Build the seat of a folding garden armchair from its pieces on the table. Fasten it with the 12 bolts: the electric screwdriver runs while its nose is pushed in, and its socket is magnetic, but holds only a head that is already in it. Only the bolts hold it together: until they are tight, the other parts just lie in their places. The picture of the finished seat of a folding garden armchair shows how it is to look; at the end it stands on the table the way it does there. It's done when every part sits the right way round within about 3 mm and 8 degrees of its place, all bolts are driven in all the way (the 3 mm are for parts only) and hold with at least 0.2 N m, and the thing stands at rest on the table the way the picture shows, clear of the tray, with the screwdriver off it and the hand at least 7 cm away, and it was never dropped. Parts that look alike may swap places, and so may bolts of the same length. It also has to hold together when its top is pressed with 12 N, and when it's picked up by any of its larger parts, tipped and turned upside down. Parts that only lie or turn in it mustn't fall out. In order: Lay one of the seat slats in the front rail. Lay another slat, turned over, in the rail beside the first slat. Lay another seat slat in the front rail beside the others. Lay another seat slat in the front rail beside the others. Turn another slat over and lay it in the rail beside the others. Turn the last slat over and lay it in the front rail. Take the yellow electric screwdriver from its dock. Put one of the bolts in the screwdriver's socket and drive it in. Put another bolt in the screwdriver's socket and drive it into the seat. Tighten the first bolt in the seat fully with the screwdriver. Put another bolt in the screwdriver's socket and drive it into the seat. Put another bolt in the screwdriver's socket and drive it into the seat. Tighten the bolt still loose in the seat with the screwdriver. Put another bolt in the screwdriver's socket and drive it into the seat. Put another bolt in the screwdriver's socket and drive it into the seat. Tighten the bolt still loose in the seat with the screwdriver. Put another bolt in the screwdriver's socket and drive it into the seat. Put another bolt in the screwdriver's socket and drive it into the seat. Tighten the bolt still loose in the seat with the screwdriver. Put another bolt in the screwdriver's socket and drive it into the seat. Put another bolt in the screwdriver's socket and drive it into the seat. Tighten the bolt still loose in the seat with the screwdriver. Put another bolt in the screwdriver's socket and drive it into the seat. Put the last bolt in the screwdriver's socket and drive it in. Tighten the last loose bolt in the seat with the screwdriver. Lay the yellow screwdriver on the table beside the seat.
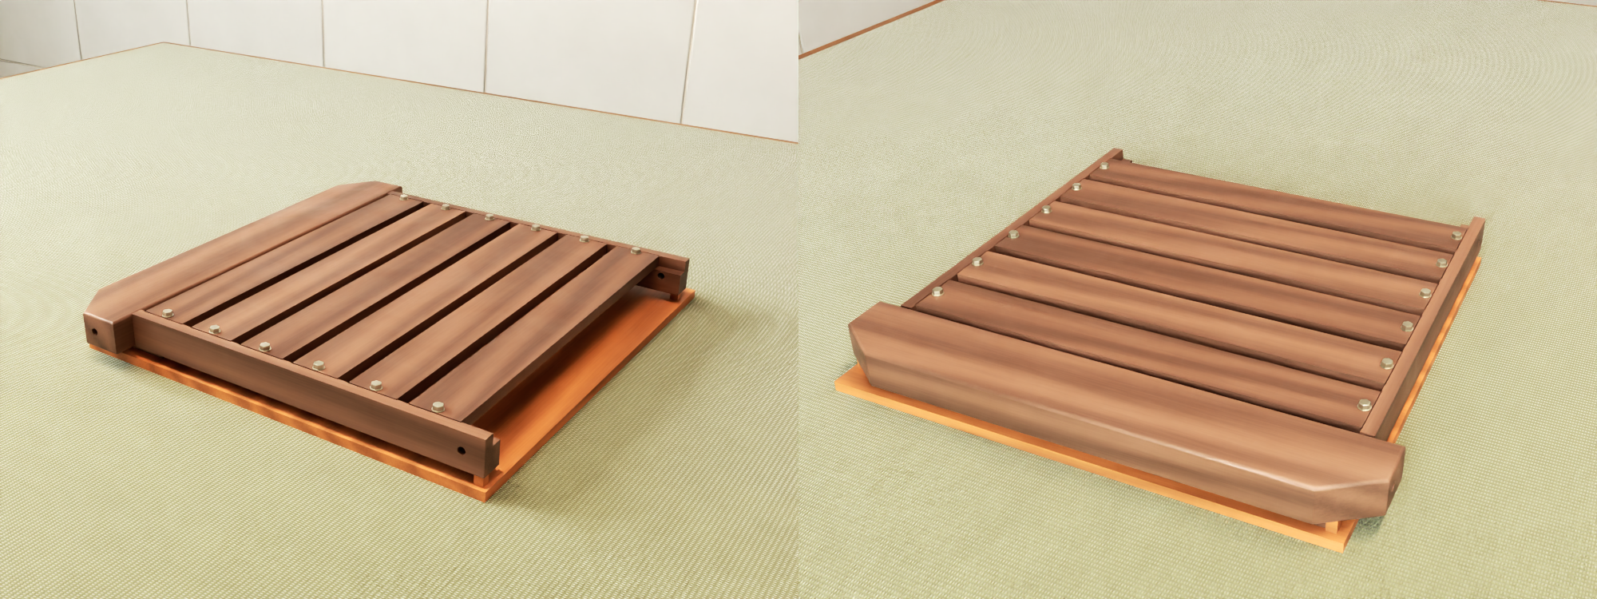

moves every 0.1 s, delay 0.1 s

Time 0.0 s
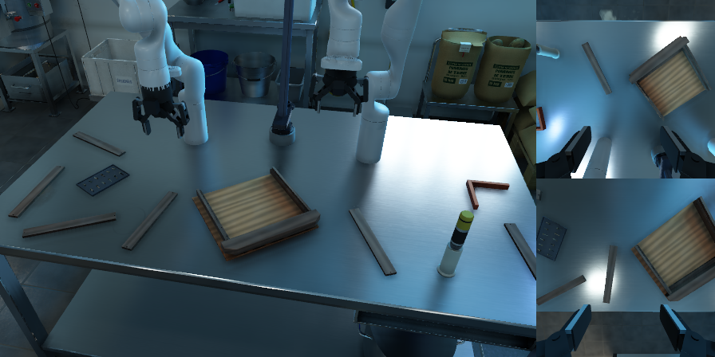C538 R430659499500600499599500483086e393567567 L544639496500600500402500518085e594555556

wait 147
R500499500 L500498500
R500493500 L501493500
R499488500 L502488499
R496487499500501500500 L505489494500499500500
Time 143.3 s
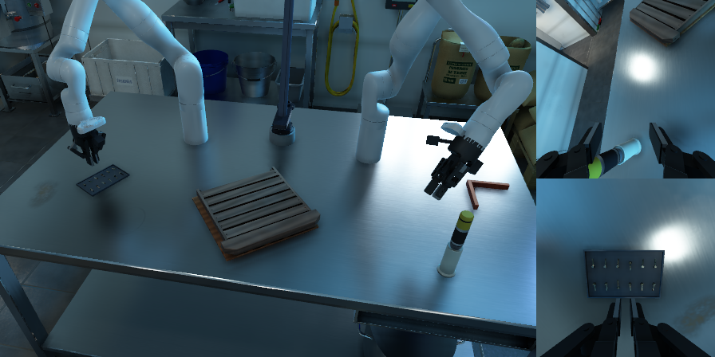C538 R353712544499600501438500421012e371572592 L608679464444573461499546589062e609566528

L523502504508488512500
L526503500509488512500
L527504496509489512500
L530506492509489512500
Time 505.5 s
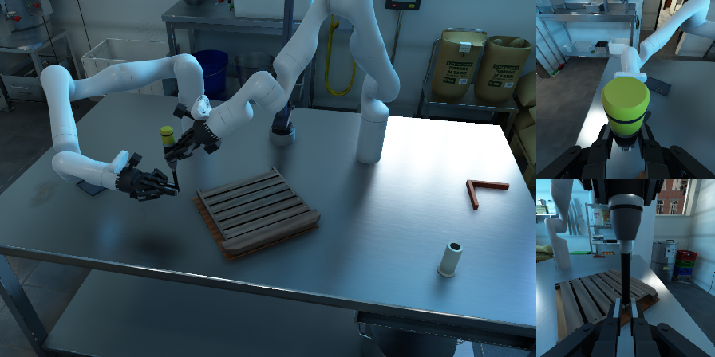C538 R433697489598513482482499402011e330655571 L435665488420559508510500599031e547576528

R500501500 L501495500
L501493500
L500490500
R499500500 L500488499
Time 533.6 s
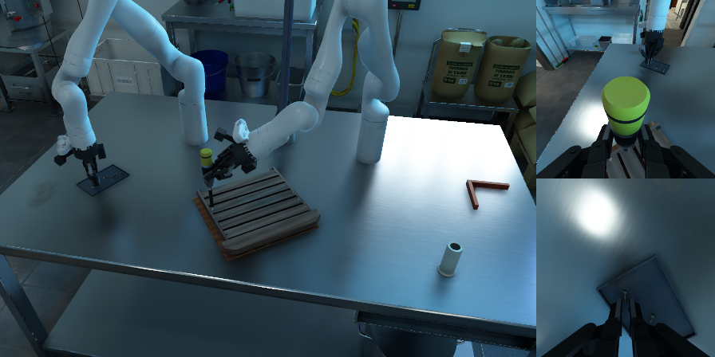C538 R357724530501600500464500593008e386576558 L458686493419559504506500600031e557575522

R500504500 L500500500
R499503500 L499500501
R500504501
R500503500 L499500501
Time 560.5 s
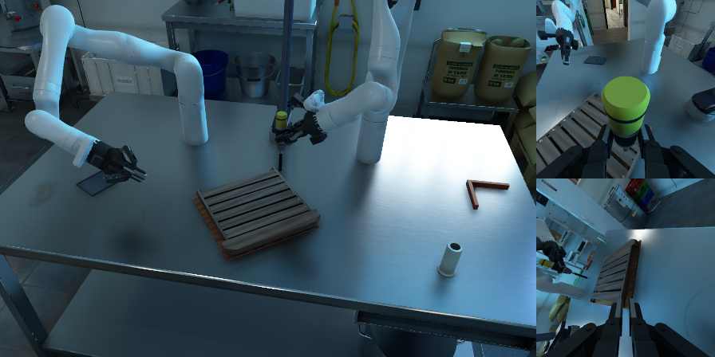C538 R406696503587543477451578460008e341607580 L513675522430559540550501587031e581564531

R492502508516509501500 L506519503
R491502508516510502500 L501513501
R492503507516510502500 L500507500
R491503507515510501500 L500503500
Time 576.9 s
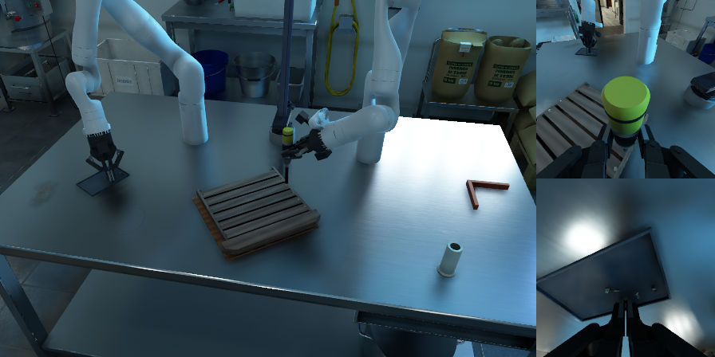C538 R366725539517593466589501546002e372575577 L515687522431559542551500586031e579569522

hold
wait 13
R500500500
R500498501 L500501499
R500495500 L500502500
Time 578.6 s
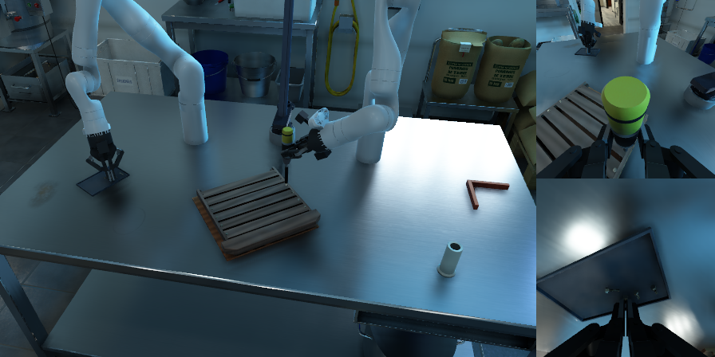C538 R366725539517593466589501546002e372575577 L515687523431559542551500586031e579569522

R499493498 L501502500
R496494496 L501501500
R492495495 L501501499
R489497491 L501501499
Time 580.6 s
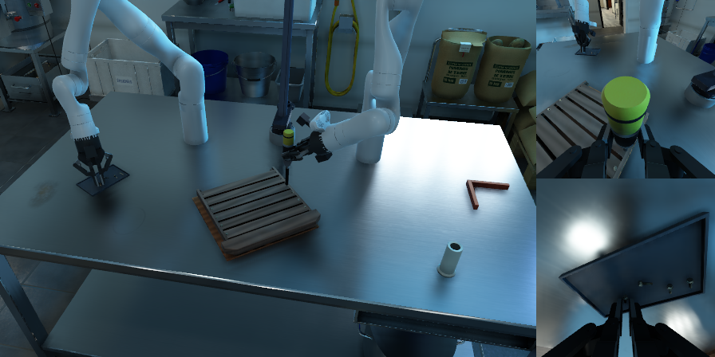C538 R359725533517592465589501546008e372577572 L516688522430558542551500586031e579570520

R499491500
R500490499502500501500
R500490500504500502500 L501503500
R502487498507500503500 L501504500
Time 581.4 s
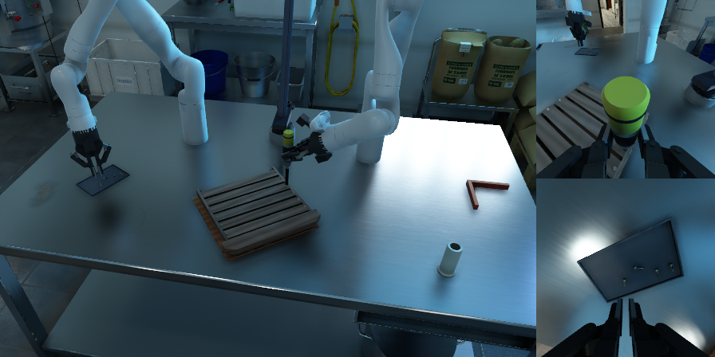C538 R359714532508598483589500546008e396570560 L516688522430558542551500586031e579570520

R501499496513500506500 L500503500
R500512499512500505500
R501520500508500504500
R501518501504500502500
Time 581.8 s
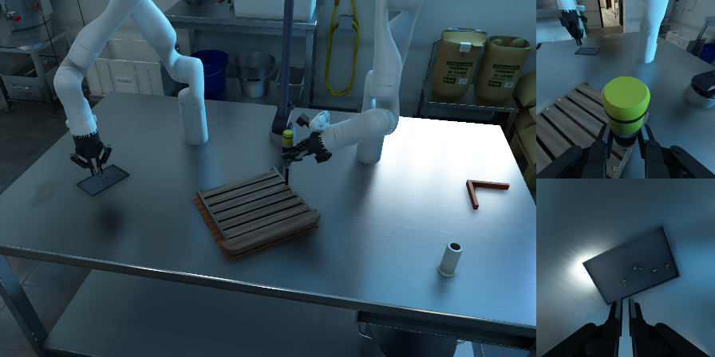C538 R360716531501600498589500546008e406574548 L515689522430558542551500586031e579570520

R501512501 L501503500
R501507500
R499503500
hold
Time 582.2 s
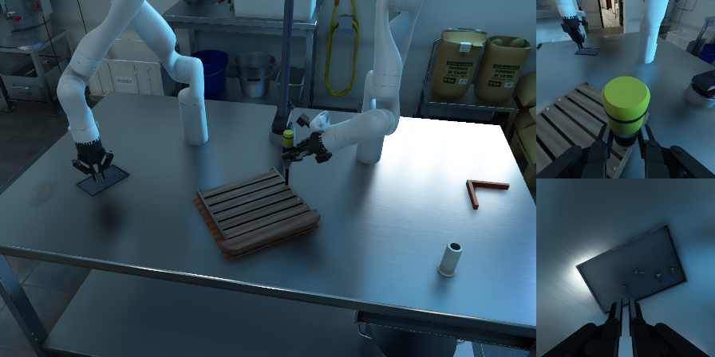C538 R360720531501600499589500546008e405576545 L516689522430558542551500586031e579570520

hold
hold
hold
hold
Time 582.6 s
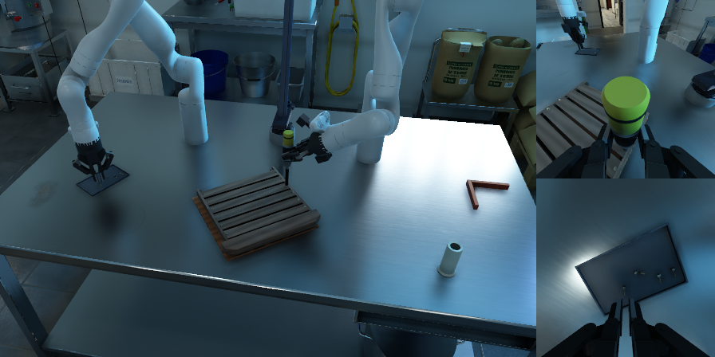C538 R360720531501600499589500546008e405576545 L516689522430558542551500586031e579570520

hold
hold
L500501500
L500499500
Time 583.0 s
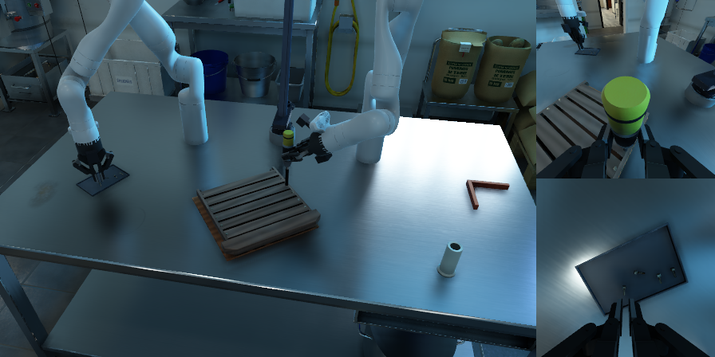C538 R360720531501600499589500546008e405576545 L515689522430558542551500586031e579570520

hold
L500499500
hold
hold
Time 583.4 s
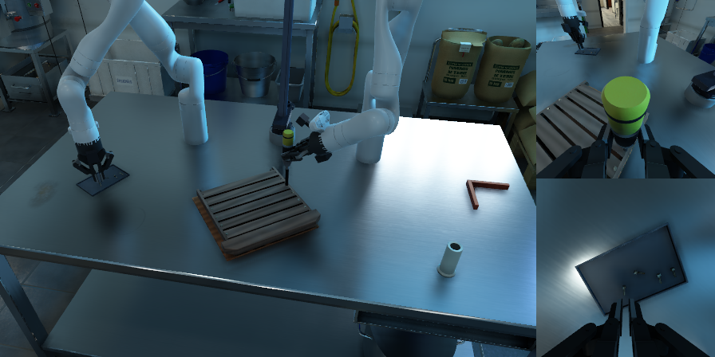C538 R360720531501600499589500546008e405576545 L515688522430558542551500586031e579570520

hold
hold
hold
hold
hold
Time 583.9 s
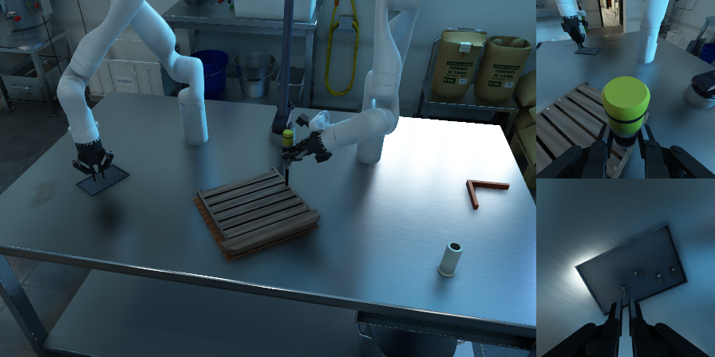C538 R360720531501600499589500546008e405576545 L515688522430559542551500586031e579570520

hold
hold
hold
hold
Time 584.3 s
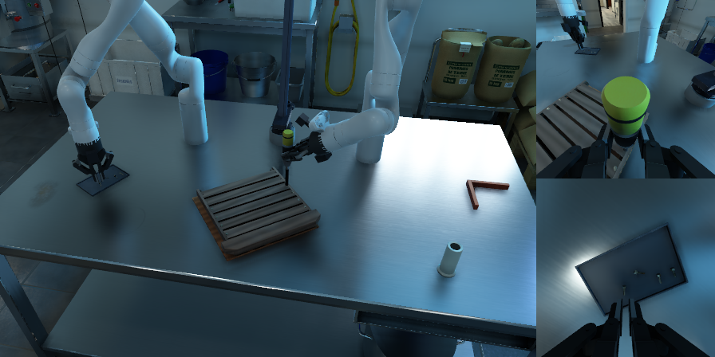C538 R360720531501600499589500546008e405576545 L515688522430559542551500586031e579570520

hold
hold
hold
hold
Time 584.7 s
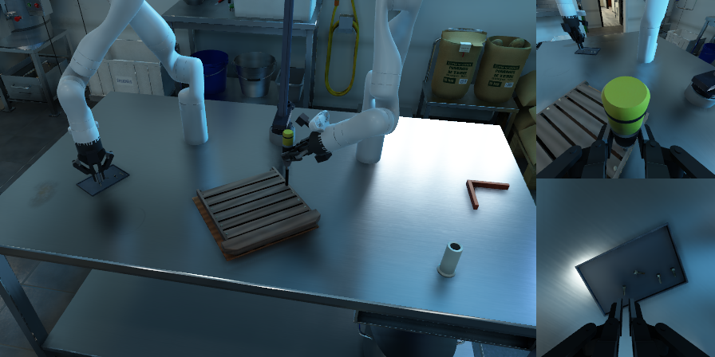C538 R360720531501600499589500546008e405576545 L515688522430559542551500586031e579570520

hold
hold
hold
hold
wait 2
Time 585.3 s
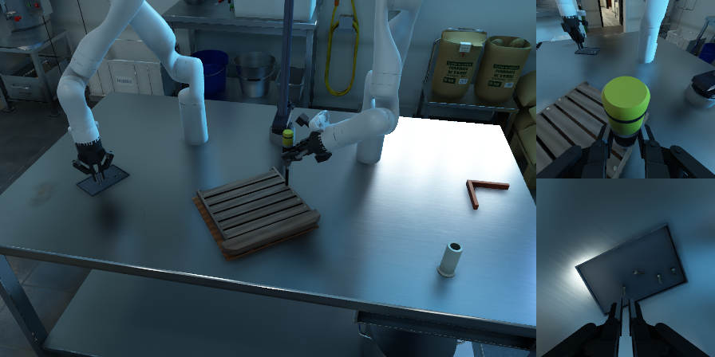C538 R360720531501600499589500546008e405576545 L515688522430559542551500586031e579570520

hold
hold
hold
hold
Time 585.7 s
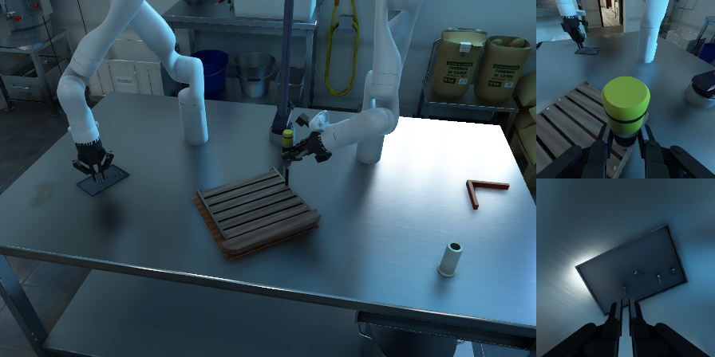C538 R360720531501600499589500546008e405576545 L515688522430559542551500586031e579570520

hold
hold
hold
R500502500500499500500 L500500500
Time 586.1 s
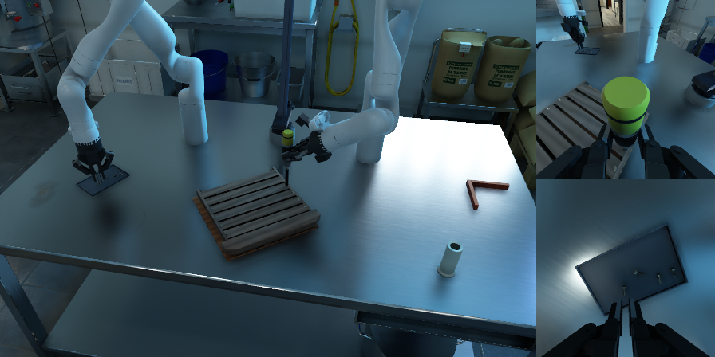C538 R360720531501600499589500546008e405576545 L515688522430559542551500586031e579570520

R499504501 L501502500
R499507501500498500500 L501504500
R499508501500498501500 L501506500
R499508501 L501506500
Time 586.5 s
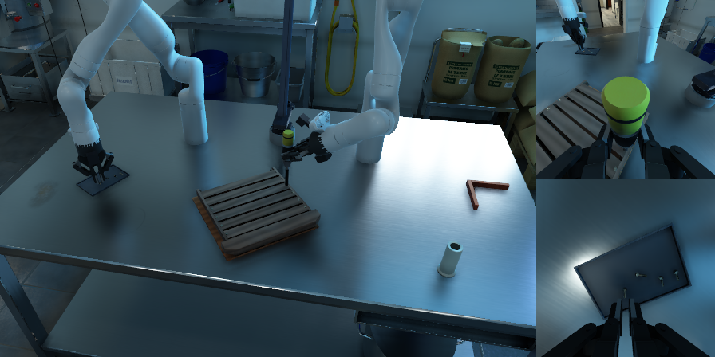C538 R360723532500600499588500548008e403578544 L515689522430558542551500586031e579570520

R498506501500499500500
R498505500
R499505499
R500505499
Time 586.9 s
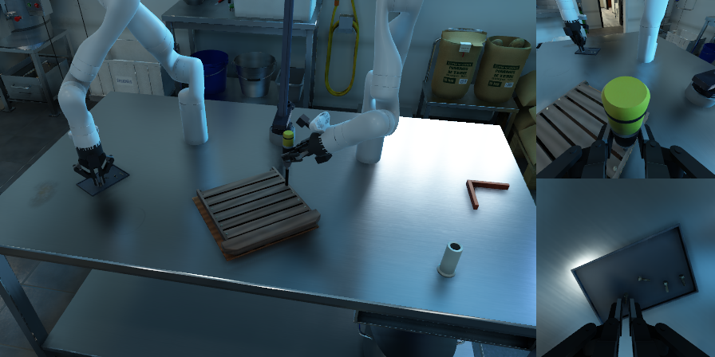C538 R359725532500600499587500549008e401579543 L515689522430558542551500586031e579571519

R500503499
R500502499
R500502499
R501503500
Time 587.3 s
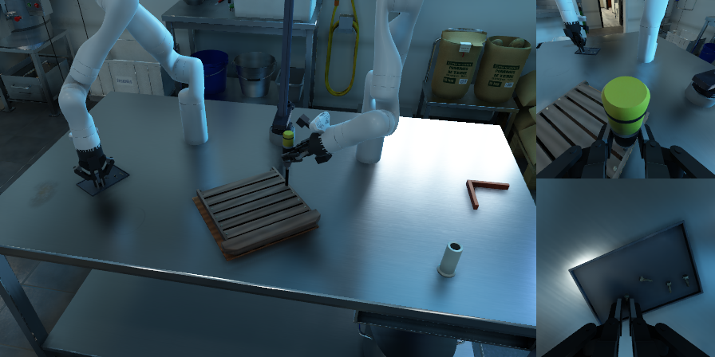C538 R359726531500600499587500549008e401580542 L515689522430558542551500586031e579571519

L501504499
hold
hold
L501504500
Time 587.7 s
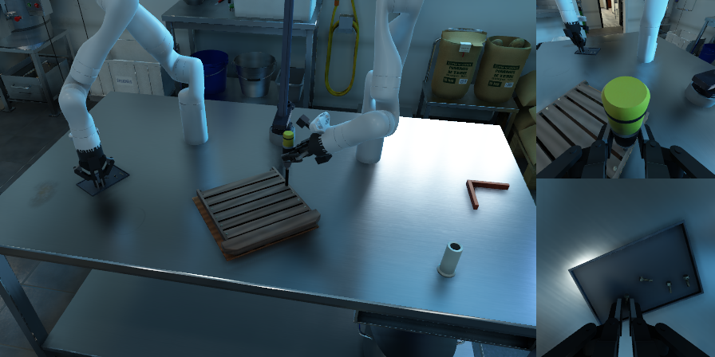C538 R359726531500600499587500549008e401580542 L516689522430558542551500586031e579571519

R501502500500500500495
hold
L501504500
hold
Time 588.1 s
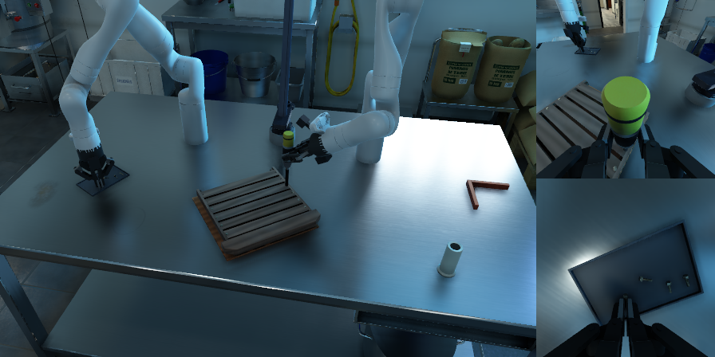C538 R359726531500600499587500549002e401580542 L516690522430558542551500586031e579571519

hold
hold
hold
hold
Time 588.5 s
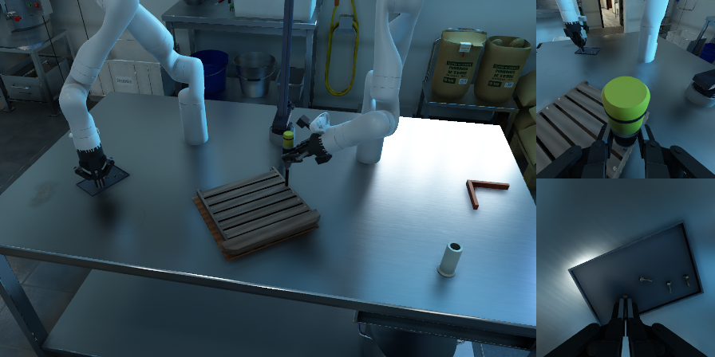C538 R359726531500600499587500549002e401580542 L516690522429558541550500586031e579571519

hold
hold
hold
hold
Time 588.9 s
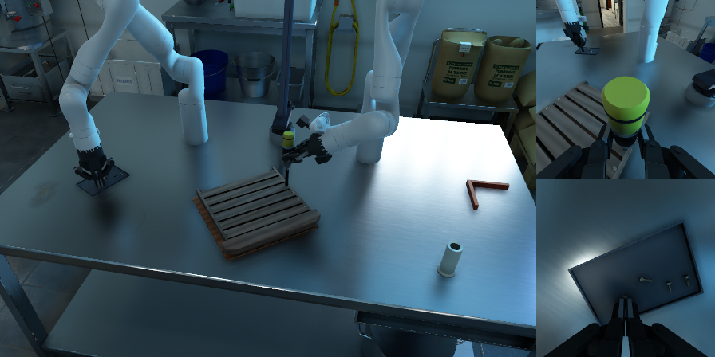C538 R359726531500600499587500549002e401580542 L516690522430558542551500586031e579571519

hold
hold
L501503501
L501501500
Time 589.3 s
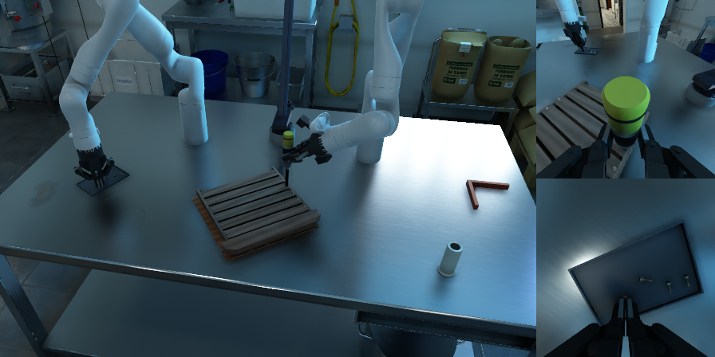C538 R359726531500600499587500549002e401580542 L516690522430558542551500586031e579571519

L500499500
L499499500
L499499500
L500499500
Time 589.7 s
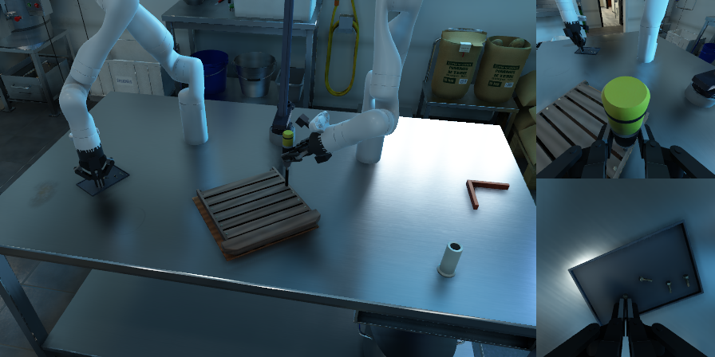C538 R359726531500600499587500549002e401580542 L515689522431559542551500586031e579570520

L500498500
L501497500
L501497499
L500497499
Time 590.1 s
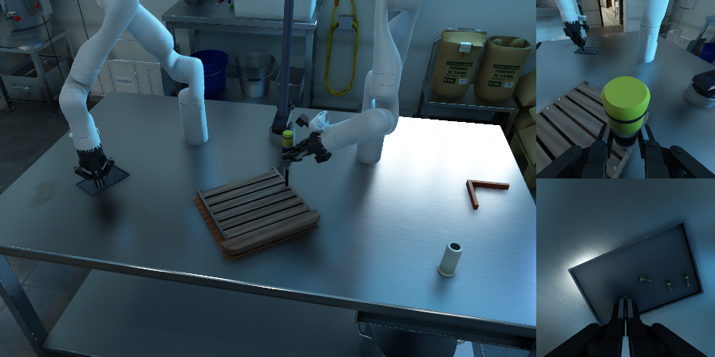C538 R359726531500600499587500549002e401580542 L515688522430559542551500586031e579570520

L499499499
hold
L499499501
L501499501
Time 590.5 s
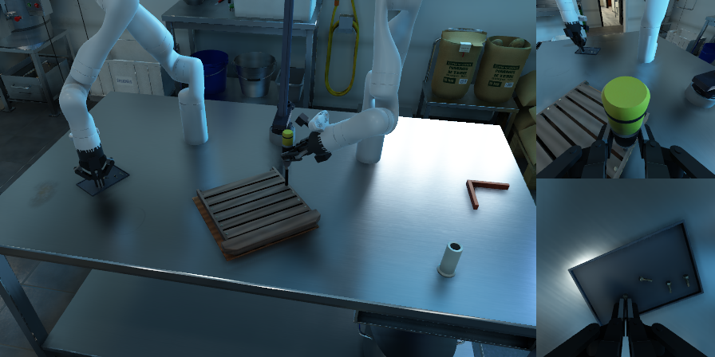C538 R359726531500600499587500549002e401580542 L515688522431559542551500586031e579570521

hold
L501498500
L500497499
hold
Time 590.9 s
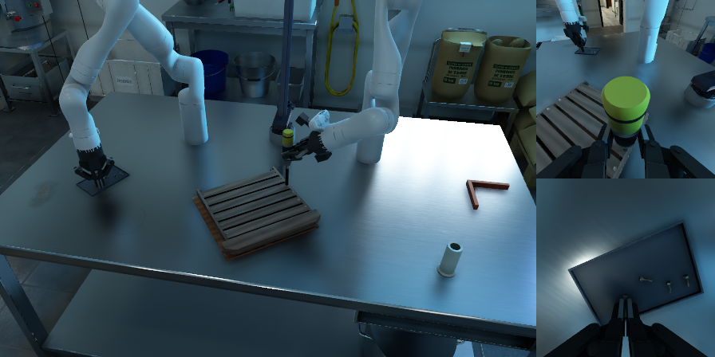C538 R359726531500600499587500549002e401580542 L515688522431559542551500586031e579569521

hold
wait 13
R500500500 L500498500
R500497500 L500496500
R500494500 L500493500
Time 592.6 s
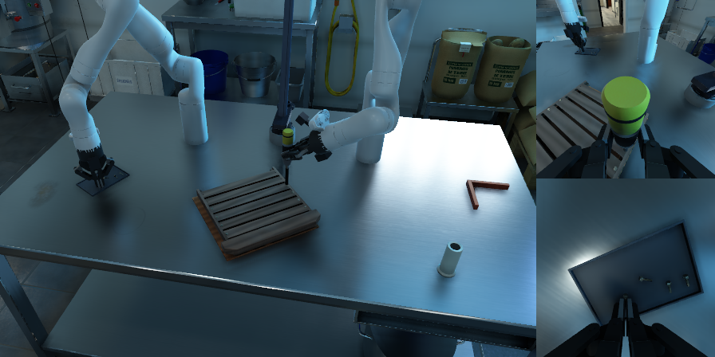C538 R359726532500600499587500549002e401580542 L515687522431559542551500586031e579569522

R500490500 L499492499
R500487500 L497490498500499500500
R500483499500499500500 L491489496500498500500
R501478498500497499500 L479491490500496500500
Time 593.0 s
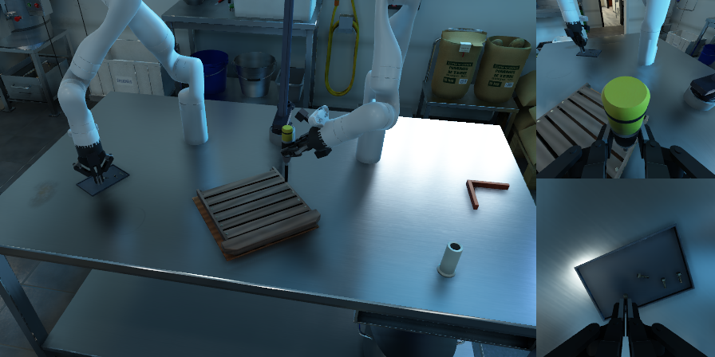C538 R359721531500600499587501549002e404576545 L514683521430559540550500587031e579567525

R501477498500494498500 L468495484500494500500
R502479497499489496500 L461497479500492501500
R503483498498484494500 L457497477500489501500
R505485498498482494500 L454498476500488500500
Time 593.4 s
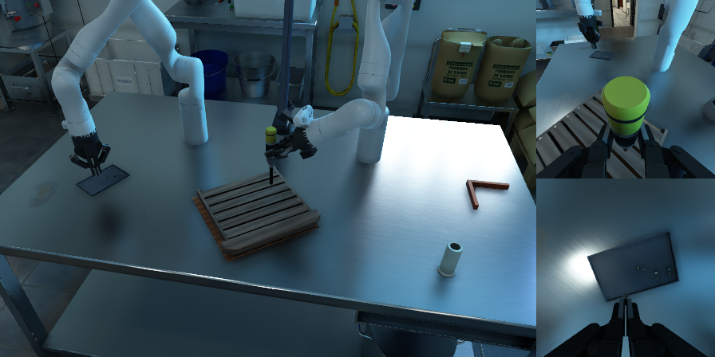C538 R360712530505600498579497562002e404572551 L498682513426558533540499592031e574568525

R506487496498482494500 L453499476500487500500
R508489495497483494500 L453500476499487500500
R508491494496483493500 L454501477499487500500
R510493494496482493500 L453499476499487501500
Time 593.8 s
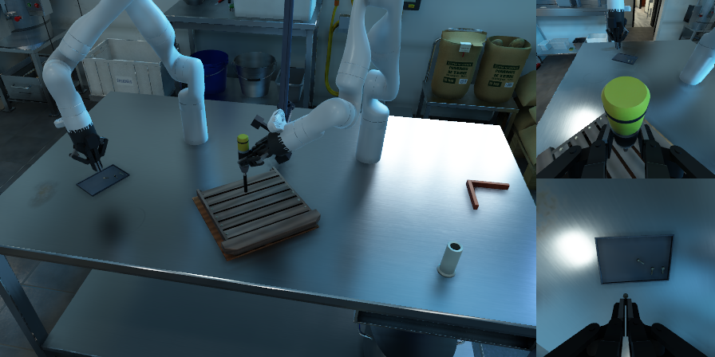C538 R363707528515599496559494580002e401570556 L478682503422559519523499597031e566570525

R510494493496483494500 L455500477500488501500
R511495493496483494500 L460502482500490500500
R511496492495483494500 L468504486499492500500
R511497493494483494500 L479508490499495500500
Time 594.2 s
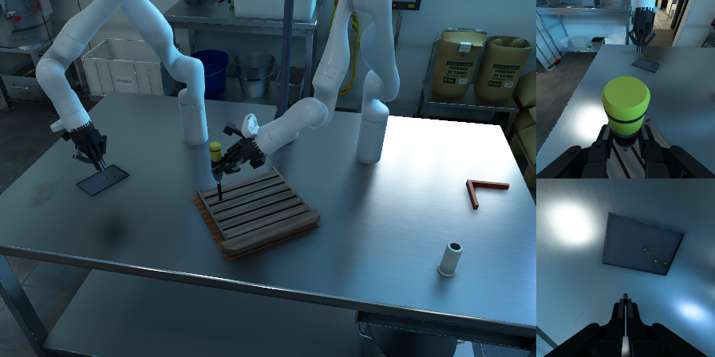C538 R368704525524597495536495593002e397571558 L461683495420559508509499600031e558573524

R511498492494483494500 L488509493500497501500e488508496
R510498493494483495500 L495509496
R511498493493484495500 L498505498
R510497492492484495500
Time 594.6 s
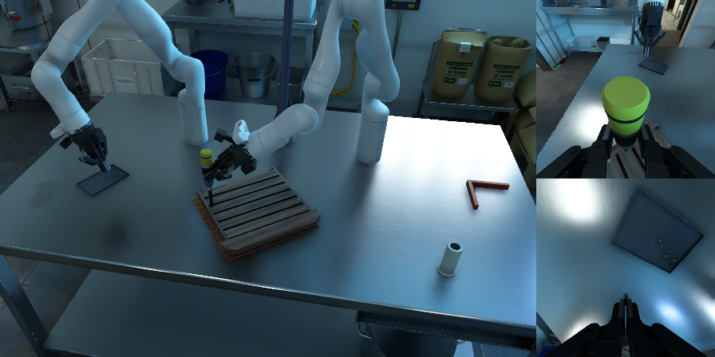C538 R373703522533594494512502599002e393572559 L458687493419558506507499600031e554576522

R510498492492484494500
R510498492492484494500
R509498493492484495500
R510498493491484495500
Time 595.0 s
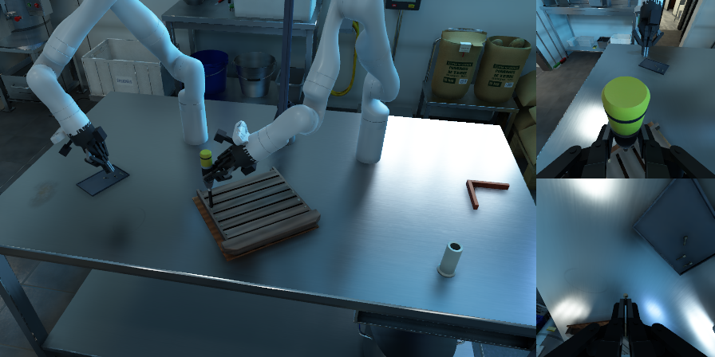C538 R377702519542591492489514598002e387574560 L458687493419558506507499600031e554576522

R510499493491485495500
R510500493491485495500
R510500493490485495500
R509499494490485495500
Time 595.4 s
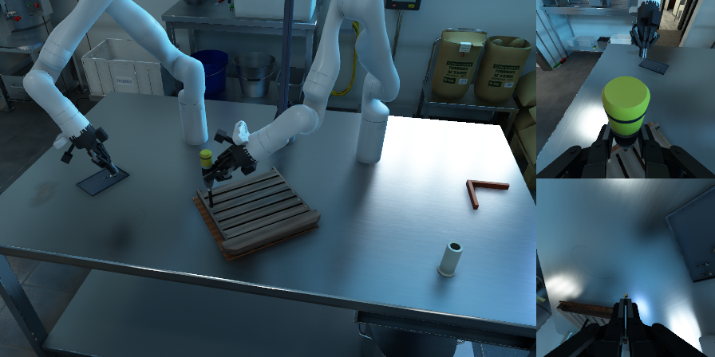C538 R381702516550586491468528591002e382576561 L458687493419558506507499600031e554576522

R510498493490485495500
R510498493489485495500
R510498494489486495500
R509499494488486495500
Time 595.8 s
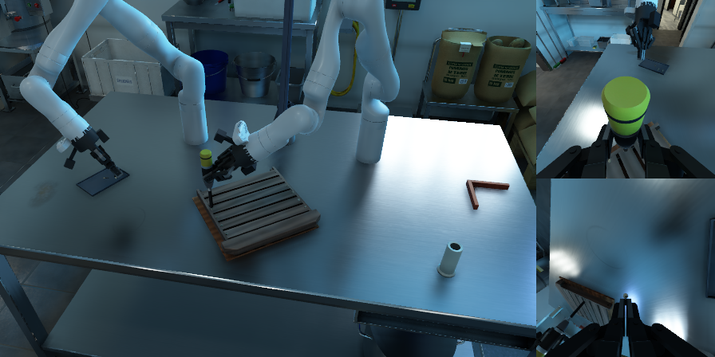C538 R385701513558581490452544576002e377579561 L458687493419558506507499600031e554576522

R509498493488486495500
R507499494488487496500
R509499494488487496500
R508499494487487496500
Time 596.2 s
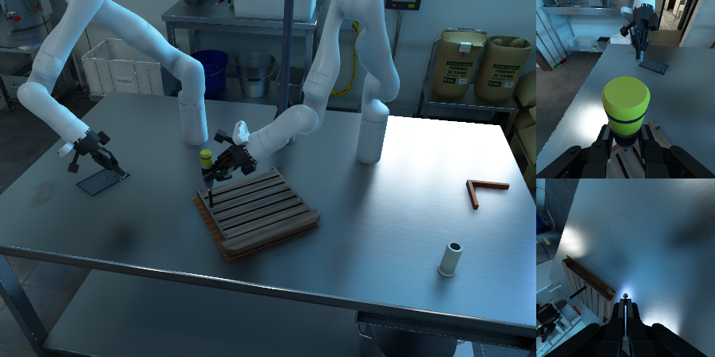C538 R389701510565575489442559556002e371582562 L458687493419558506507499600031e554576522

R509499494487487495500
R508499494487488495500
R510499494486488495500
R509499494486489496500
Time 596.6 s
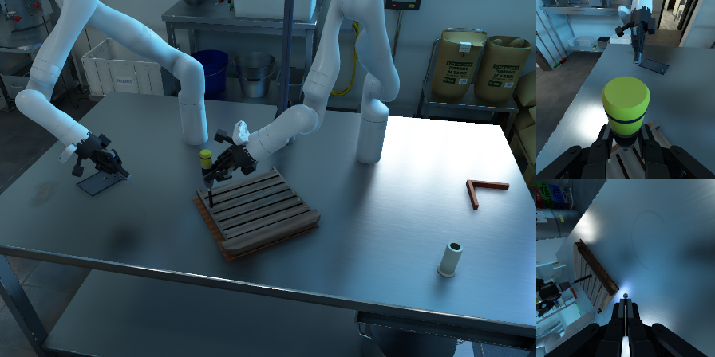C538 R393700508572568487438572532002e365587563 L458687493419558506507499600031e554576522

R509499494486489496500
R509499494485489496500
R509499494485489496500
R510499493485489496500
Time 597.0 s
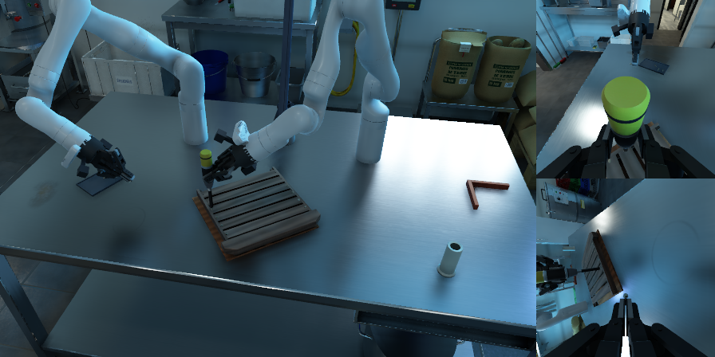C538 R397700505578561486439579505002e359592564 L458687493419558506507499600031e554576522

R509499493485490496500
R511500493485490496500
R510499494484491496500
R511498494484491496500
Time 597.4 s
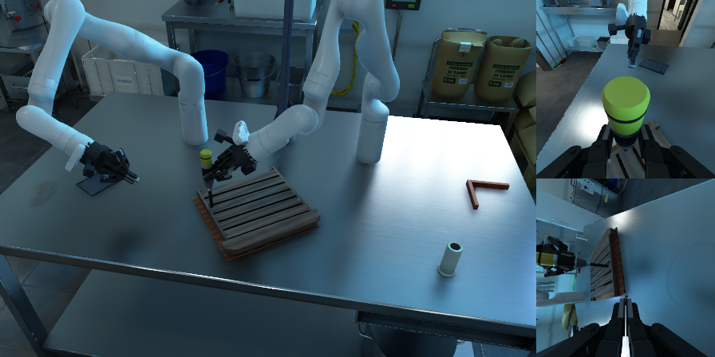C538 R402699502583554485444580478002e353598565 L458687493419558506507499600031e554576522

R510499494484491497500
R511498493484491497500
R510499493484492496500
R510499493483492496500
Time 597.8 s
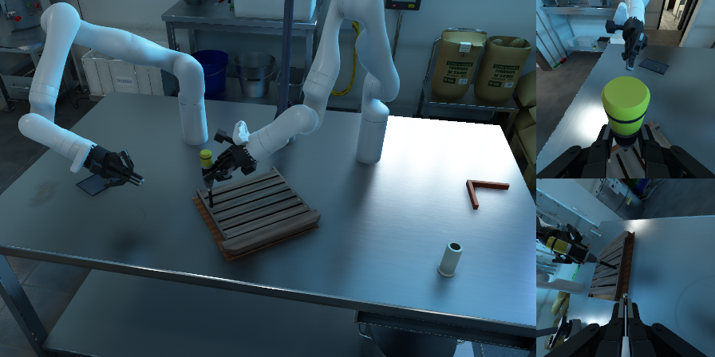C538 R406698500588546485453574453002e348605565 L458687493419558506507499600031e554576522

R510499493483493496500
R510498493483493497500
R510499494483494497500
R511498493483494497500
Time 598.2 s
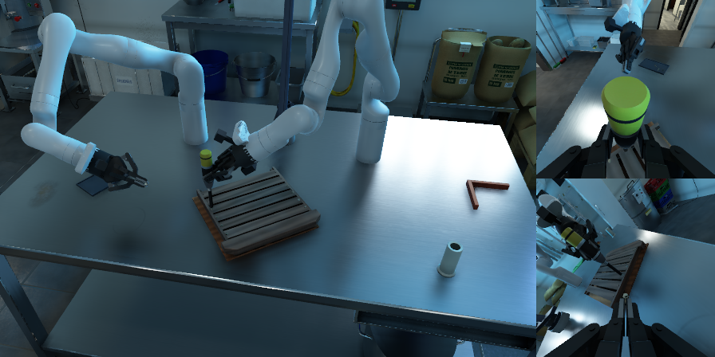C538 R410698497591538484462561431002e343613566 L458687493419558506507499600031e554576522

R511499493483494496500
R511499493482494496500
R511500494482495497500
R512499493482496497500
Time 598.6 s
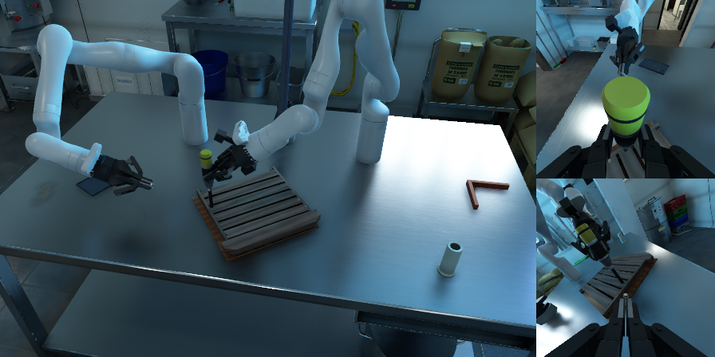C538 R415697494594529483472543414002e339622566 L458687493419558506507499600031e554576522

R513498494482496497500
R513499495482496497500
R514499495482496497500
R515501496482497497500
